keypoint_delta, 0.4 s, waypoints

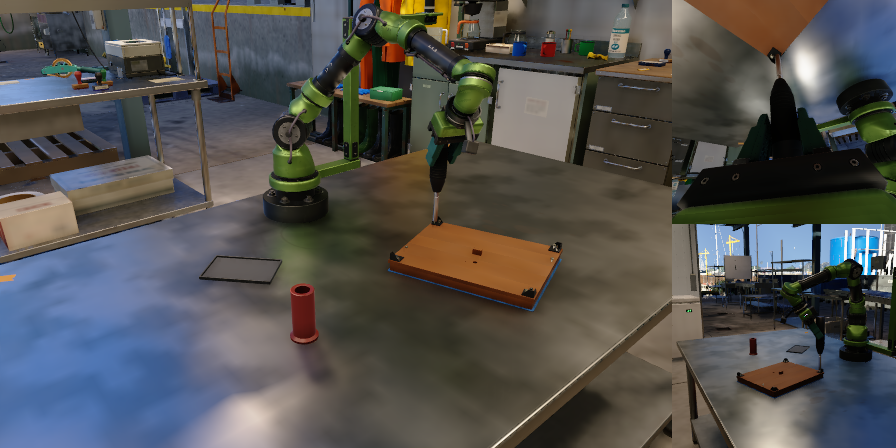R 225 344 1132, -15 83 53, -96 1 -29, 38. Camera 534, -1 40 91, 100 2 0

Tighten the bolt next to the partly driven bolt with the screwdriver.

R500506502491501497507500502
